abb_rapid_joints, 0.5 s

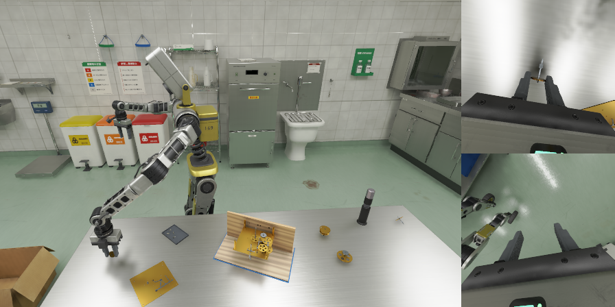R joints 62 57 -52 105 79 -107 -9, 430 -299 1038, -1 0 -100, 77 -64 -1, 63. L joints 68 55 -107 60 98 -54 -101, 453 460 787, -1 0 -100, -97 26 1, 30. Torso joints 484. Base. Camera 145 1332 1650, -23 -87 -44, -97 26 0
T_ROB_R: MoveAbsJ [61.8,57.5,-51.7,104.8,79.0,-107.4,-9.3], vmax, fine, tool0;
T_ROB_R: g_MoveTo 63.1;
T_ROB_L: MoveAbsJ [68.4,55.3,-107.0,59.5,97.6,-54.2,-101.2], vmax, fine, tool0;
T_ROB_L: g_MoveTo 29.6;
Set_torso [483.6];
Set_base [0.0,0.0,0.0];

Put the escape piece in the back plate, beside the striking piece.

T_ROB_R: MoveAbsJ [61.6,57.5,-51.8,104.8,78.9,-107.1,-9.3], vmax, fine, tool0;
T_ROB_L: MoveAbsJ [74.7,60.0,-108.0,67.3,95.5,-58.6,-97.9], vmax, fine, tool0;
T_ROB_L: g_MoveTo 0.3;
Set_torso [485.4];
Set_base [-0.1,0.0,0.0];
